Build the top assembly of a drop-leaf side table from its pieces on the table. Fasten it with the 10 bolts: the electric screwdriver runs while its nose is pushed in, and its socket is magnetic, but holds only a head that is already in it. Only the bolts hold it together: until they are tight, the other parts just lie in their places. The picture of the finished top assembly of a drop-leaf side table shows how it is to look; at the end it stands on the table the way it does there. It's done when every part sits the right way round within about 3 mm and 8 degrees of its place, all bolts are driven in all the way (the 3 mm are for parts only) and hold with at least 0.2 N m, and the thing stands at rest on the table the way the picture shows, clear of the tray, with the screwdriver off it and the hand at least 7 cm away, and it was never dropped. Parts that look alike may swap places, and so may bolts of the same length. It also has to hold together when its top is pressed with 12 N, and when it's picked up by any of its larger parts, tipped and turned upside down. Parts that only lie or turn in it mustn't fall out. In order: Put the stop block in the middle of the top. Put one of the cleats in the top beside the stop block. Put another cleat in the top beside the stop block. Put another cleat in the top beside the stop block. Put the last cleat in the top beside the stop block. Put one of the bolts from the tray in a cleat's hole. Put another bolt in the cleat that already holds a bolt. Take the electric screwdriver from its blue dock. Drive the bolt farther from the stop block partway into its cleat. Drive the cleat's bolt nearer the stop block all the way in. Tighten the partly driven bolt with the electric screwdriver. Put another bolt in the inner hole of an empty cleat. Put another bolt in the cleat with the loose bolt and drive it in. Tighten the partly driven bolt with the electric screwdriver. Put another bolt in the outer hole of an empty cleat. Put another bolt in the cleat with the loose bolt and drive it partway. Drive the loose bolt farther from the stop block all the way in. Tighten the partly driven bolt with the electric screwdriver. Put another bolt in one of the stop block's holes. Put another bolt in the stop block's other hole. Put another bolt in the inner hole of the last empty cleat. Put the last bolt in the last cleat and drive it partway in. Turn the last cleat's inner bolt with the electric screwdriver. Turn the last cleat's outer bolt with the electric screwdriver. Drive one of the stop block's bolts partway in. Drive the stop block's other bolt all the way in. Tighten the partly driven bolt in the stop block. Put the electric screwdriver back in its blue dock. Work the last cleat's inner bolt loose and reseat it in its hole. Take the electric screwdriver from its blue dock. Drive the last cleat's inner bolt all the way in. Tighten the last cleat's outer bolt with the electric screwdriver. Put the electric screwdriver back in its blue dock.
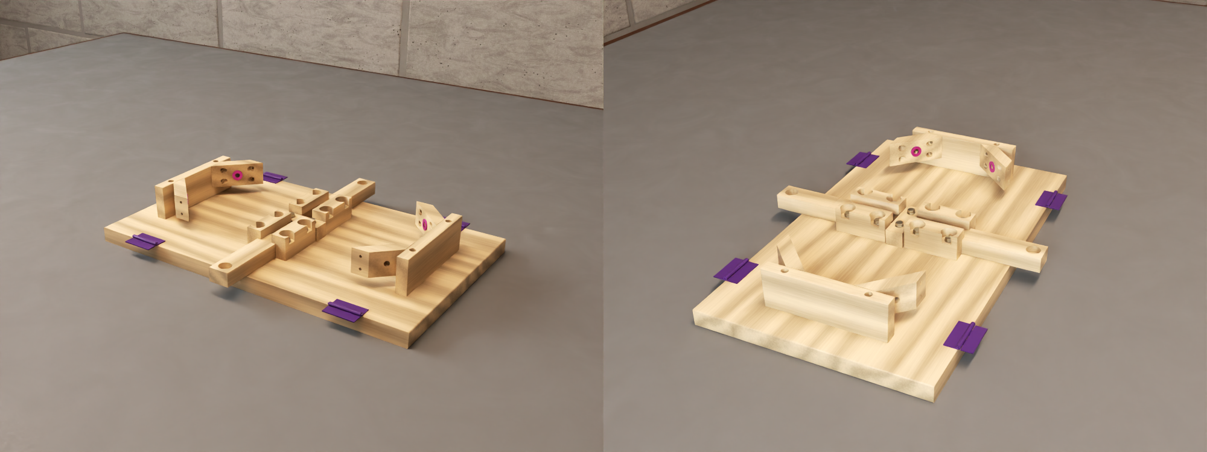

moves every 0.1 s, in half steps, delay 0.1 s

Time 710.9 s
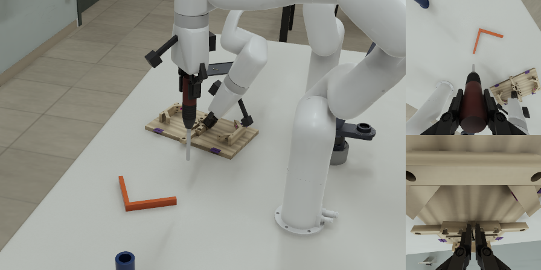C531 R514713628458589520450496413006e578590684 L498643541501600501451499587034e601590517

hold
hold
hold
hold
hold
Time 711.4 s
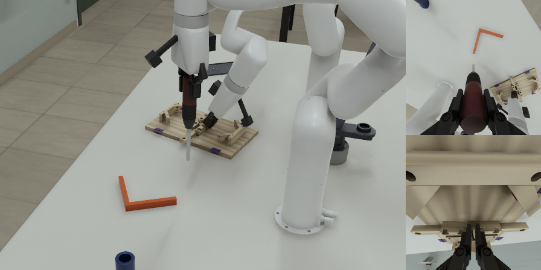C531 R514713628458589520450496413006e578590684 L498643541501600501451499587034e601590517

hold
hold
R500502500498500501500
R500502500494500500500
R500502500491500499500
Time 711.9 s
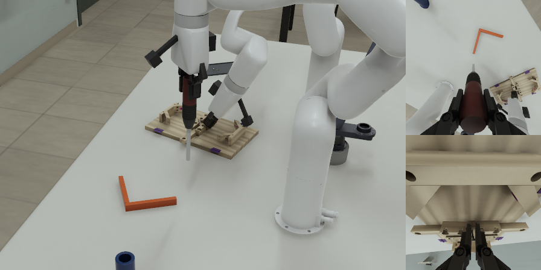C531 R514713628458589519450495414006e578590684 L498643541501600501451499587034e601590517

hold
hold
hold
hold
hold
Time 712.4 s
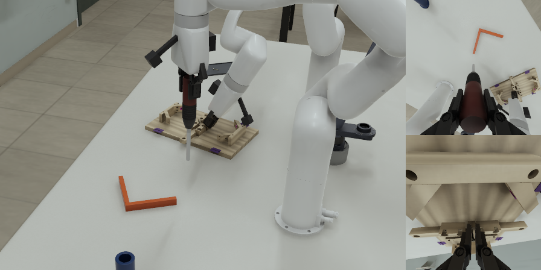C531 R514713628459590516450493414006e579590685 L498643541501600501451499587034e601590517

hold
hold
hold
R499500498500500500505
hold
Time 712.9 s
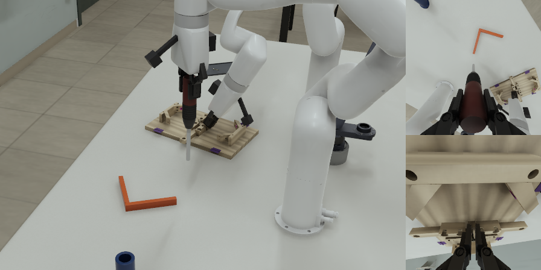C531 R514713628459590516450493414006e579590684 L498643541501600501451499587034e601590517

hold
hold
hold
hold
hold
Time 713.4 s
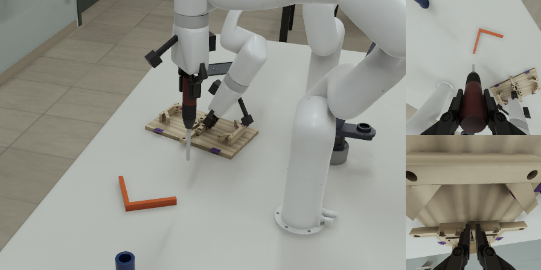C531 R514713627459590516450493414010e579590684 L498643541501600501451499587034e601590517

hold
hold
hold
hold
hold
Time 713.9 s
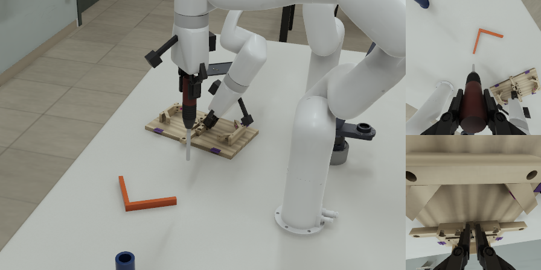C531 R514713627459590516450493414010e579590684 L498643541501600501451499587034e601590517

hold
hold
hold
hold
hold
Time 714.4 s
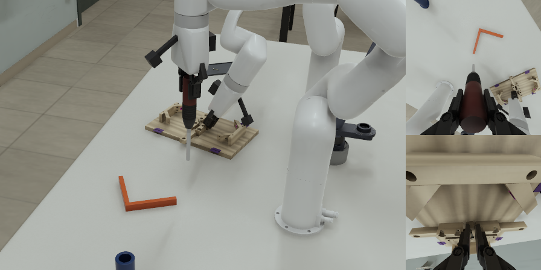C531 R514713627459590516450493414010e579590684 L498643541501600501451499587034e601590517

hold
hold
hold
hold
hold
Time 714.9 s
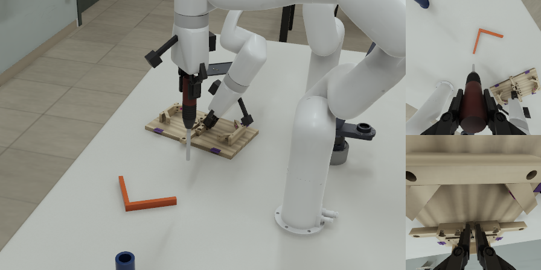C531 R514713627459590516450493414010e579590684 L498643541501600501451499587034e601590517

hold
hold
hold
hold
hold
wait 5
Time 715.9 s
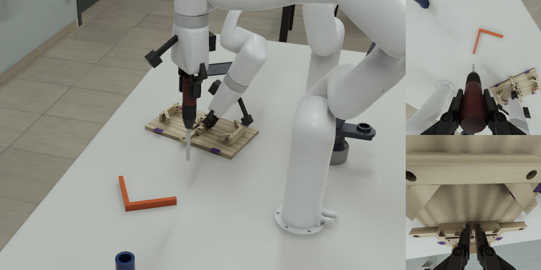C531 R514713627459590516450493414010e579590684 L498643541501600501451499587034e601590517

hold
hold
hold
hold
hold
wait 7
